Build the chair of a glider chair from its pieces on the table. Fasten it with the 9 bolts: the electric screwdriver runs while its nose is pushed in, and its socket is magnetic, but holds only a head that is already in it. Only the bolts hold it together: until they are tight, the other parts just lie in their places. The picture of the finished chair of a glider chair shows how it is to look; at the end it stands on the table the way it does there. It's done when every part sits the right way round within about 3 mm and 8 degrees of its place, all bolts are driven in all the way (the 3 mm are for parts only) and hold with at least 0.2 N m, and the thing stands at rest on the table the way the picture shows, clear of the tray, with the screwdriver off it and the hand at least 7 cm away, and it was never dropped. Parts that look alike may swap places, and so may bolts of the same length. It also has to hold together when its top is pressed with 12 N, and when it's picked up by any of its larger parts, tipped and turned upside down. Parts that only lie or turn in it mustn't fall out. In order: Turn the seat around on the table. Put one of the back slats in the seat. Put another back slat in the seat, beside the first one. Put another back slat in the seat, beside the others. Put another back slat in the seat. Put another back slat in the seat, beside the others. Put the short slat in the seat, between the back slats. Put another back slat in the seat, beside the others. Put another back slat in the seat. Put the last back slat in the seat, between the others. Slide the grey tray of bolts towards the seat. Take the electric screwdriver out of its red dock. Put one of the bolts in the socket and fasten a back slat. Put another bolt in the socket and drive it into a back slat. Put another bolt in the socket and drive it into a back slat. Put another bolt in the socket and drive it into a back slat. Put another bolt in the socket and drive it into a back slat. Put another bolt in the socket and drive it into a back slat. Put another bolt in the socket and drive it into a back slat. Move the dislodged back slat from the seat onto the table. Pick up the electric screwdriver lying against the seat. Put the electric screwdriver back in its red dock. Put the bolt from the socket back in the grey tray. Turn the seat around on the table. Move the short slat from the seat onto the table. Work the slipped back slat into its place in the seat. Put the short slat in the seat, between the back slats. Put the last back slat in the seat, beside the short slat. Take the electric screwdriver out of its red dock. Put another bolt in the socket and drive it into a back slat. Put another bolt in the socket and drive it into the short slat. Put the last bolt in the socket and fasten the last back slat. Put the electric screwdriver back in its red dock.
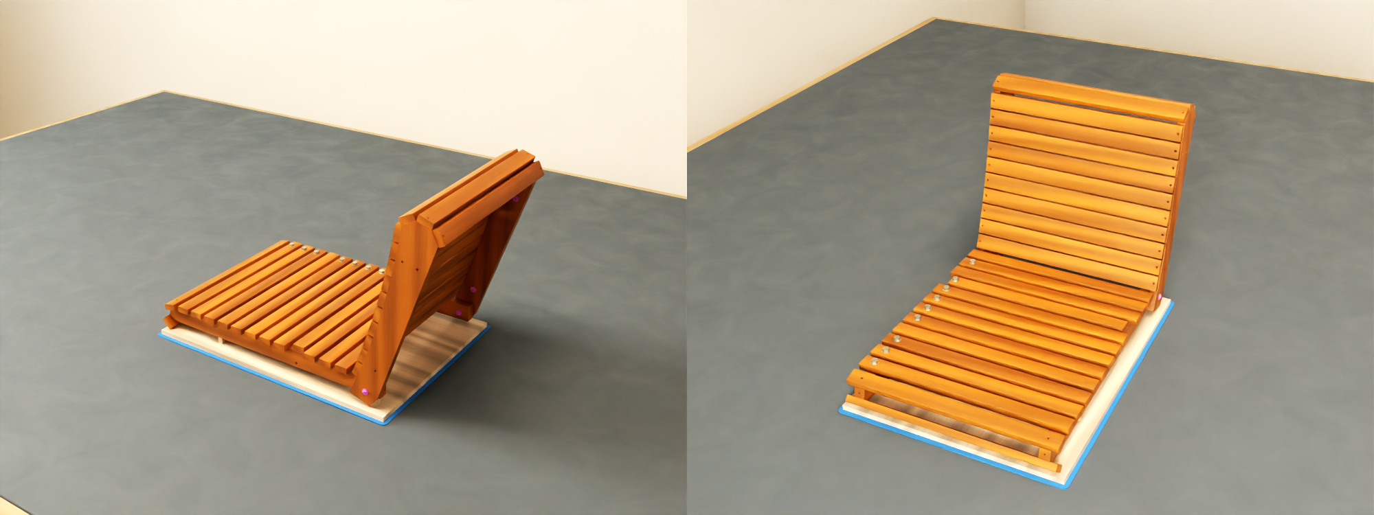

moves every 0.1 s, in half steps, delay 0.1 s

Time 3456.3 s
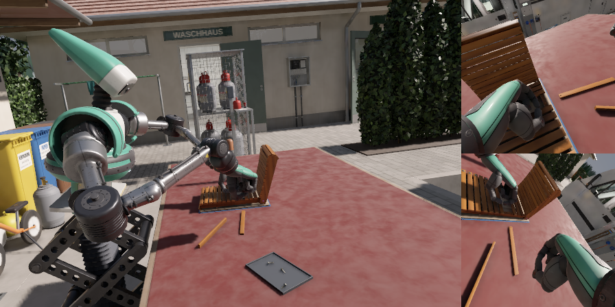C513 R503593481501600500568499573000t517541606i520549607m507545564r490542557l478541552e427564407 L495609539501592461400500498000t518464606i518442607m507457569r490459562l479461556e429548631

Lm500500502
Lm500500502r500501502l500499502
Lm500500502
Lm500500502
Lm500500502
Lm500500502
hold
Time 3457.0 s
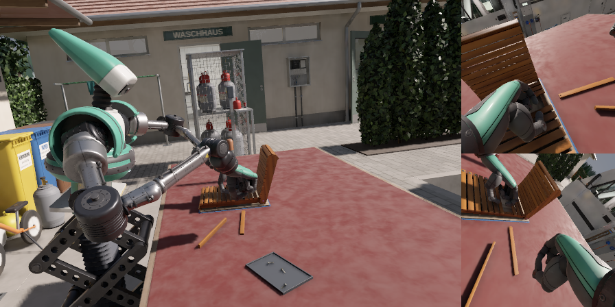C513 R503593481501600500568499573000t517541606i520549607m507545564r490542557l478541552e427564407 L495609539501592461400500498008t517469606i518436608m507457574r490460566l479461560e429548631

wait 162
L500498500
R500498493 L501486496
R501496484 L503474488
R503496473 L507476464500502500500
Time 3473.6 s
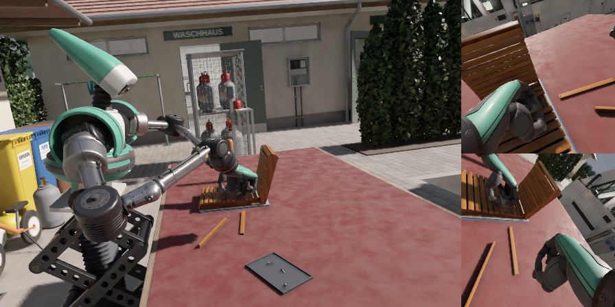C513 R503593480501600500568499573000t517541606i520549607m507545564r490542557l478541552e427564407 L495608538501592461400500498008t517469606i518436608m507457574r490460566l479461560e429548631

R504496469 L512490438500504500500t500503500i500498500e543500459
R505494463 L518502414500506500500t500504500i500497500
R506494458 L523510403503506499500t500503500
R507494459 L520512401503506499500e555516419
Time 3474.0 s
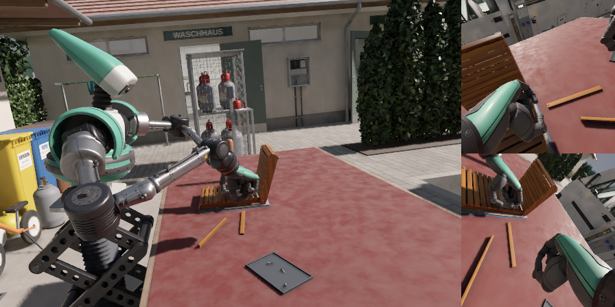C513 R504592473501600500568499573000t517541606i520549607m507545564r490542557l478541552e424561404 L498606525499592461400500501012t517472606i518434608m507457574r490460566l479461560e436548624

R505496463 L519510405501506498500
R503494466 L518512418
R504494469 L514516428498504499500e528512435
R503496473 L510526449
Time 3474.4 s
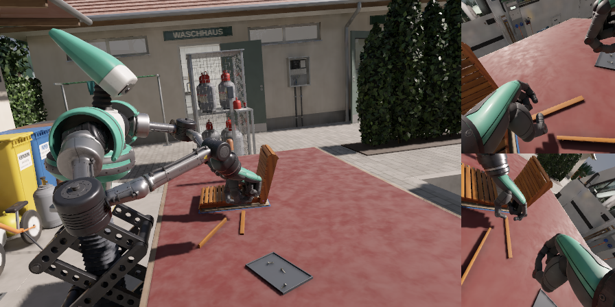C513 R505591466501600500568499573000t517541606i520549607m507545564r490542557l478541552e421557401 L502609507498593462400500505012t517472606i518433608m507457574r490460566l479461560e446551608

R503496478 L506532466501502498500
R502496482 L503536485
R502496487 L500530493
L499520502
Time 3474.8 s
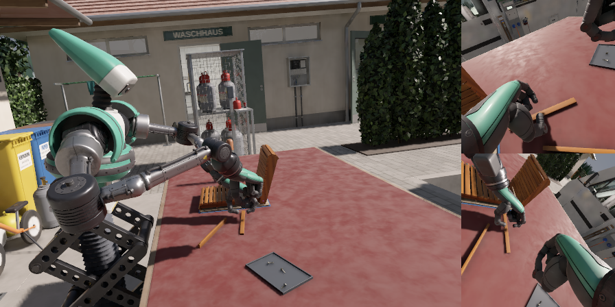C513 R505590462501600500568499573000t517541606i520549607m507545564r490542557l478541552e419554400 L503615501498593463400500506012t517472606i518433608m507457574r490460566l479461560e449554599

R499500497
hold
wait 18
L498500499
L499504497
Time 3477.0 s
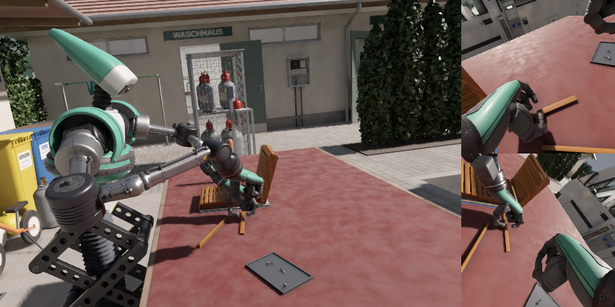C513 R505590461501600500568499573000t517541606i520549607m507545564r490542557l478541552e419554399 L503617501498593463400501506012t517472606i518433608m507457574r490460566l479461560e448556599

L499510497
L500512500499500502500
L500512500
L500510500
